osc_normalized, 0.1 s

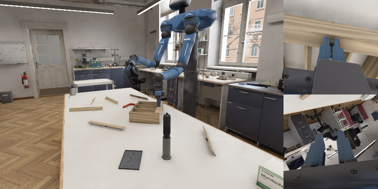R 685 82 371, 58 66 -48, -58 75 32, 26. L 515 379 103, 0 0 -100, 59 81 0, 7. Base. Camera 1165 1521 501, -39 -89 -23, -91 41 -2

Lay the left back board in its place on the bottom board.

[0.000, 0.000, 0.000, 0.000, 0.000, 0.000, 0.45, -0.002, 0.001, 0.001, 0.000, 0.000, 0.000, 0.58, 0.000, 0.000, 0.000]
